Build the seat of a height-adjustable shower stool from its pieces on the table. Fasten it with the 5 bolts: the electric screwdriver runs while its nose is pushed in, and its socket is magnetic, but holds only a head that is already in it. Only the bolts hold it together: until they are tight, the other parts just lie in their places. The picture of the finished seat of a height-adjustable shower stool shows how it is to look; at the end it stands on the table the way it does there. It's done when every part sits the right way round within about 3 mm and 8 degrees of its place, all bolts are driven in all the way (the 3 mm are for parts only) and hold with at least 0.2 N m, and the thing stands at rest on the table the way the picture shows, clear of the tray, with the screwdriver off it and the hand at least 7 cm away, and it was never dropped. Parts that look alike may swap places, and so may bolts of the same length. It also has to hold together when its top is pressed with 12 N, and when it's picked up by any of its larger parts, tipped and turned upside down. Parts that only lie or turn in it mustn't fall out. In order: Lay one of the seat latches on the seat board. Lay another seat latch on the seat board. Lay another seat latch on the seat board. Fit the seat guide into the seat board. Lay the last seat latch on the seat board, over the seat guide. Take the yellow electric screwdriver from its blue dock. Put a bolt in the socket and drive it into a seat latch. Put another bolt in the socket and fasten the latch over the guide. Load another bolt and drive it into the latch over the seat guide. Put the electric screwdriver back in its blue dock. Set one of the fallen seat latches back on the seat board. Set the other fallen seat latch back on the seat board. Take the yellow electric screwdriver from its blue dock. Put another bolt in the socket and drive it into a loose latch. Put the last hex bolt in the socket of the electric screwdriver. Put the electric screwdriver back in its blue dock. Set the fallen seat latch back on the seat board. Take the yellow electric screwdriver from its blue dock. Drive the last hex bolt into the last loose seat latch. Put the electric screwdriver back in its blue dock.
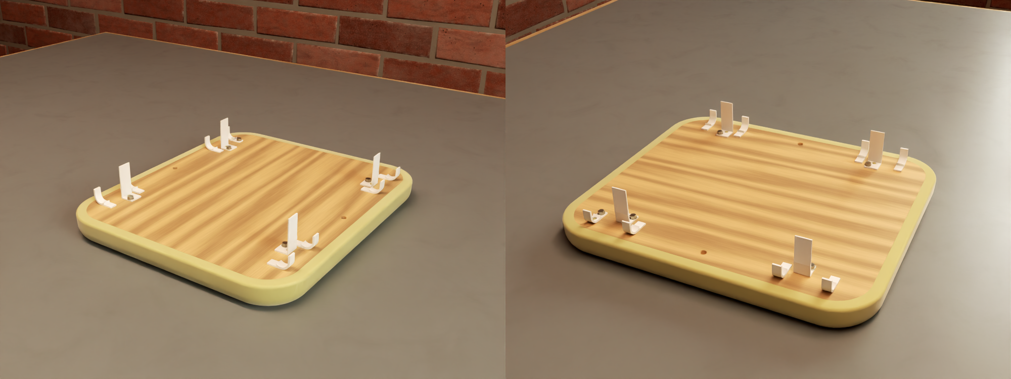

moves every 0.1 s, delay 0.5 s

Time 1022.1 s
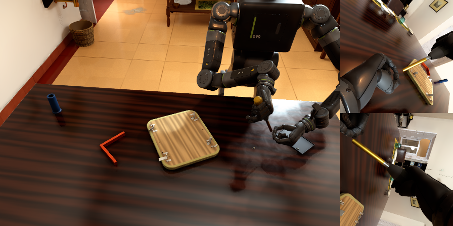C542 R577679433424550459543493410000t515558617i522548623m505541618r490539573l478537570e547688514 L609709443407523528523479595000t518460605i519449608m507456565r490458558l478459553e714677504

R454485507500500499500 L507509520496512487500t502494498i501504497m500501505r499500503l500501501
R455486507 L504512517495510486500t501502500i499496500m500500506r500501505l500501504
R458487507 L501514514495508484500t501501501i499496501m500500506r500502507l500501504
R465489506e474492512 L498516511494506484500t500504501i498495500m500500505
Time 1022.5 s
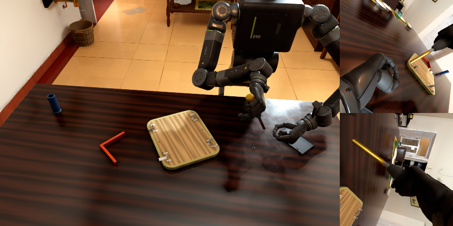C542 R567676435424550459543493410000t515558617i522548623m505541618r490539573l478537570e541688516 L612710448413532537532480593000t517459605i520450607m507455564r490457557l478459552e716673504

R476491504 L496516507494505484500t500502501i499498500m500501504r500501503l500500502
R487494503500501499500 L496515504493503483500t500503501i499498500r500500502
L498513500492500483500t500501500l500500502
R500498501 L498511496491498484500t500502500i500499500
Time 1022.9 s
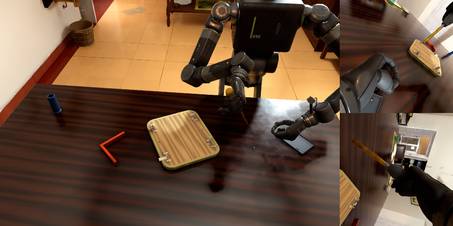C542 R547671437424550459543492410000t515558617i522548623m505541618r490539573l478537570e528686521 L615716456428551547542479588000t518459605i520447608m507455569r490458561l478460554e719666500

L497510493491496485500t500501500i500499500e485494488
L494508489490494486500t500501500l501500501
L490506487489493487500t500501500i500499500
L487504486489491488500l501501501
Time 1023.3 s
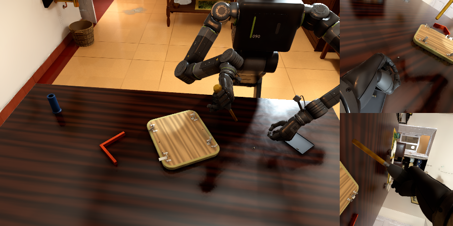C542 R538668439424550459543492410000t515558617i522548623m505541618r490539573l478537570e520684525 L614723458445570545542477588000t518462607i519444608m507456574r490460566l478460557e716657493

L484502486489490489500i500499500
L481501486489490490500
L480500487489490492500
L483499489490491494500
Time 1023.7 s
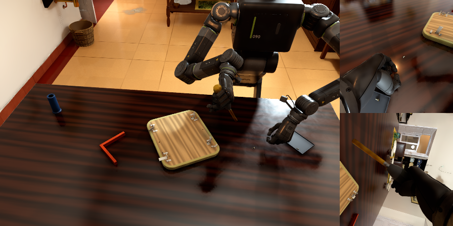C542 R538668438424550460542492410000t515558617i522548623m505541618r490539573l478537570e520684525 L613728454459586531531481593000t517464606i519443608m507456574r490459566l478460559e710654488

L487499492493493495500e478504495
L494499496496496497500
L498498499
hold
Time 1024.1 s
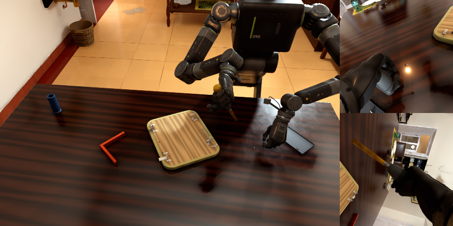C542 R538668438424550460542492410000t515558617i522548623m505541618r490539573l478537570e520684525 L606730447470595512516492598000t517464606i519442608m507456574r490459566l479461560e699659485

hold
hold
hold
hold
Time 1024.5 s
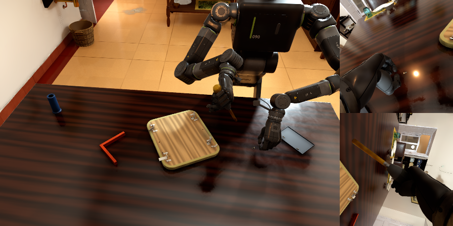C542 R538668438424550460542492410000t515558617i522548623m505541618r490539573l478537570e520684525 L601730444475597501507500600000t517464606i519442608m507456574r490459566l479461560e690662483

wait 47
Rt505507497
hold
hold
hold
hold
hold
L494501501500499500500
L486504502500497501500
L485507503499497501500
L490508502499498500500
L497509501
L500509500
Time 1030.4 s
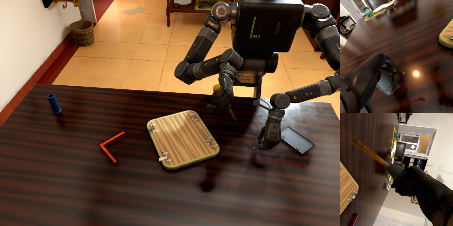C542 R538668438424550460542492410000t515558617i522548623m505541618r490539573l478537570e520684525 L601729444475597501507500600000t517464606i519442608m507456574r490459566l479461560e690662483

L501506500
hold
L501499501
hold
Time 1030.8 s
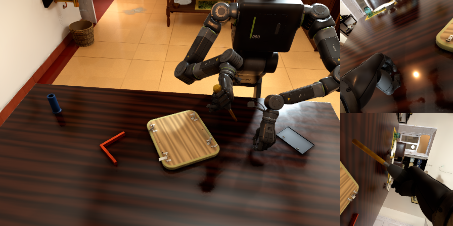C542 R538668438424550460542492410000t515558617i522548623m505541618r490539573l478537570e520684525 L596732444474597500503501600000t517464606i519442608m507456574r490459566l479461560e684665484

hold
hold
hold
L501500501
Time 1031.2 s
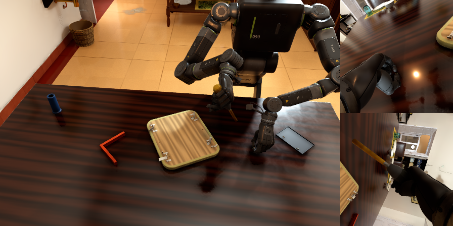C542 R538668438424550460542492410000t515558617i522548623m505541618r490539573l478537570e520684525 L596735444474597500503501600000t517464606i519442608m507456574r490459566l479461560e683667484

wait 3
L500500500
hold
L501500501t500501501
Li499500500
hold
hold
Li500499500e503524516
Lt500496500i501505500
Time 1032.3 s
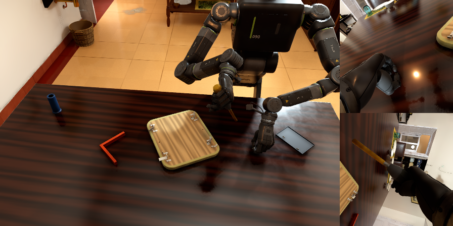C542 R538668439424550460542492410000t515558617i522548623m505541618r490539573l478537570e520684525 L596735444474597500503501600000t518464606i519442608m507456574r490459566l479461560e683667484

L502501501t500496500
hold
Lt500501500i500500499
Lt500499499i500502499m500500498r500500498l500500498
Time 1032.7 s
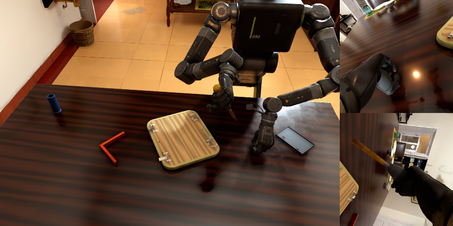C542 R538668438424550460542492410000t515558617i522548623m505541618r490539573l478537570e520684525 L596735444475597500503501600000t518464606i518442608m507456574r490459566l479461560e683667484

Lm500500497r500500497
Lm500500497l501500497
Lt500498500m500500497r500500497
Lm500500497r500500497l500500498
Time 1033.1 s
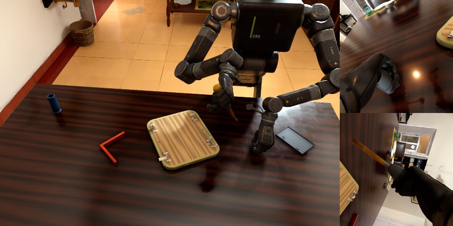C542 R538668439424550460542492410000t515558617i522548623m505541618r490539573l478537570e520684525 L596735444475597500503501600000t518461606i519446608m507456574r490459566l479461560e684673488

Lm500500497r500500497l500499498
Lt500498499i500502499m500500497
Lr500499498l500499499
Ll500499499
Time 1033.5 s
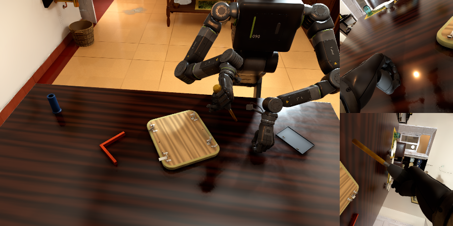C542 R538668438424550460542492410000t515558617i522548623m505541618r490539573l478537570e520684525 L596736444475597500503501600000t518461605i519447607m507456571r490460563l479461557e684673488

Lr500499499
L501498501r500499499
L501495501t500498499m500499499l500500499
L501491501r500499499
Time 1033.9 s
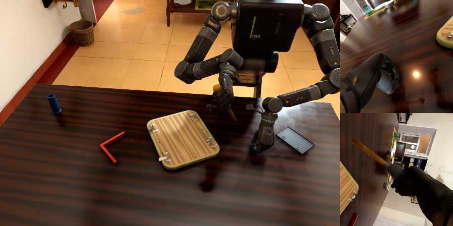C542 R538668439424550460542492410000t515558617i522548623m505541618r490539573l478537570e520684525 L596736444475597500503501600000t518461605i519446607m507456567r490460561l479460555e684673488

L500489501i501502499m500500499r500499499
L500490500m500500499r500500499
hold
hold
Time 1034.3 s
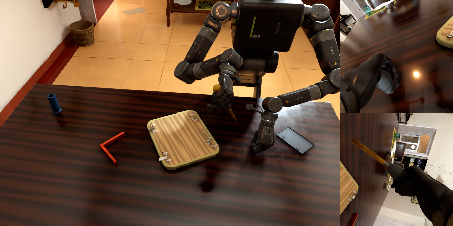C542 R538668438424550460542492410000t515558617i522548623m505541618r490539573l478537570e520684525 L596735444475597500503501600000t518460605i519447607m507456566r490458559l478459554e684673488

L501499501t500498499
hold
hold
hold
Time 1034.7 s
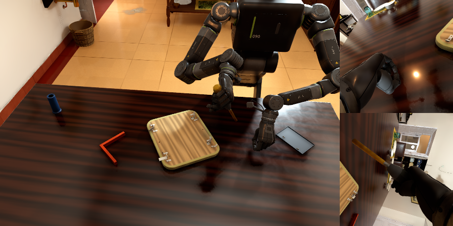C542 R538668439424550460542492410000t515558617i522548623m505541618r490539573l478537570e520684525 L596732444474597500503501600000t518460605i520447607m507456565r490458558l478459553e685672488

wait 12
Rt505507496
hold
Li500502499
hold
hold
hold
hold
hold
hold
hold
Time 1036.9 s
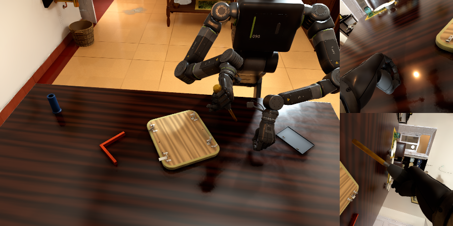C542 R538668438424550460542492410000t515558617i522548623m505541618r490539573l478537570e520684525 L596732444475597500503501600000t518460605i520447607m507455565r490458558l478459553e685672488

Lt501498499
hold
hold
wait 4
L501499501500501500500
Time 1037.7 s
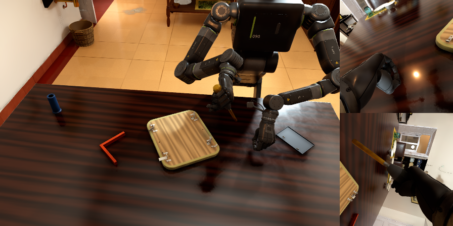C542 R538668438424550460542492410000t515558617i522548623m505541618r490539573l478537570e520684525 L596732444475597500503501600000t518460605i520447607m507455565r490458558l478459553e685672488

L501498503500505500500
L501498505500510500500
L501498506500515501500
L501499507500517501500
L502499507500518500500e511488495
L501499508500518500500
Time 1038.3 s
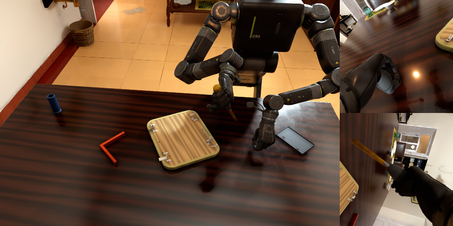C542 R538668438424550460542492410000t515558617i522548623m505541618r490539573l478537570e520684525 L596732444475597500505501600000t519460605i520447607m507455565r490458558l478459553e685671488

L501498507500518500500
L501499509500519500500
L502499508500519500500
L502498507501518500500e502481492
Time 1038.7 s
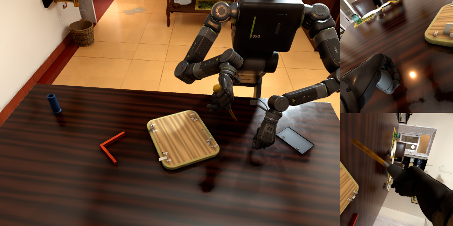C542 R538668438424550460542492410000t515558617i522548623m505541618r490539573l478537570e520684525 L596732447475597506526501597000t519460605i520447607m507455565r490458558l478459553e689669487

L501498507501518501500
L500499508500518501500
L500499508500518500500
L500498508500518500500e491478490
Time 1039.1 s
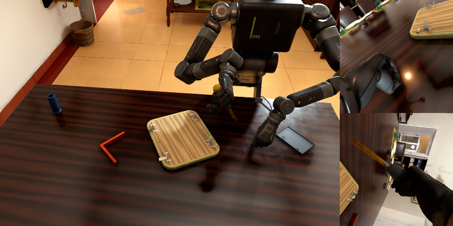C542 R538668438424550460542492410000t515558617i522548623m505541618r490539573l478537570e520684525 L596732450478597512551501586000t519460605i520447607m507455565r490458558l478459553e692664485

L501498507500517500500
L501499507500516500500
L500501506500512500500
L500504504500507500500
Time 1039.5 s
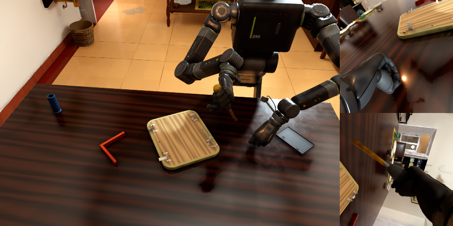C542 R538668438424550460542492410000t515558617i522548623m505541618r490539573l478537570e520684525 L597732453482597518572501570000t519460605i520447607m507455565r490458558l478459553e692657482

L500507503
L501508502
L501505501
Rt505506497
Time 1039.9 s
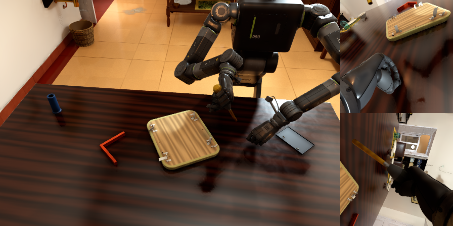C542 R538668438424550460542492410000t515558617i522548623m505541618r490539573l478537570e520684525 L597732455487597522586501551000t519460605i520447607m507455565r490458558l478459553e689650479

L500499501
hold
hold
hold
